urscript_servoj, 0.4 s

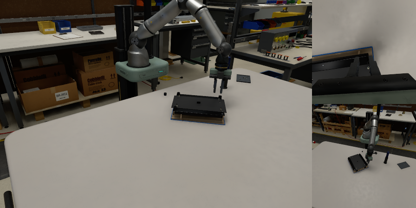R joints -36 45 -22 92 13 42 62, 591 174 84, 8 -10 -99, 78 63 0, 24. Torso joints 496. Base. Camera 1298 -766 576, -72 52 -46, 59 81 1
servoj([-0.6264, 0.7937, -0.3889, 1.6132, 0.2217, 0.7367, 1.0806])
rq_move(199)
set_torso([0.496])
set_base([0.000, 0.000, 0.0000])

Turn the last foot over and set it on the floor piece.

servoj([-1.1429, 0.8259, -0.7001, 1.8708, 0.0443, 0.5764, 1.5244])
rq_move(190)
